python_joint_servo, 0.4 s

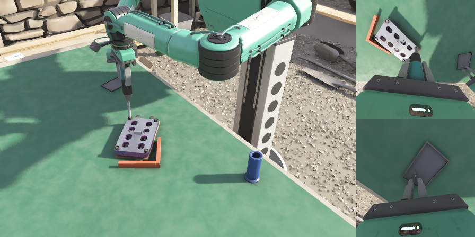R joints 34 67 -58 122 -118 83 -9, 420 -339 792, 0 0 -100, 87 -50 0, 12. L joints 85 15 -88 95 85 -91 -110, 549 -29 958, -1 0 -100, -16 -99 0, 34. Torso joints 636. Base. Camera 975 887 1527, -46 -66 -59, -82 57 0
right.servo_j([0.589, 1.168, -1.014, 2.135, -2.062, 1.446, -0.154])
right.gripper.move(0.012)
left.servo_j([1.488, 0.260, -1.541, 1.656, 1.488, -1.581, -1.914])
left.gripper.move(0.034)
torso.move(0.636)
base.move(0.000, 0.000, 0.000)

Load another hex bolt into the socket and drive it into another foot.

right.servo_j([0.590, 1.167, -1.014, 2.135, -2.061, 1.447, -0.154])
left.servo_j([1.484, 0.259, -1.547, 1.654, 1.483, -1.580, -1.916])
left.gripper.move(0.024)
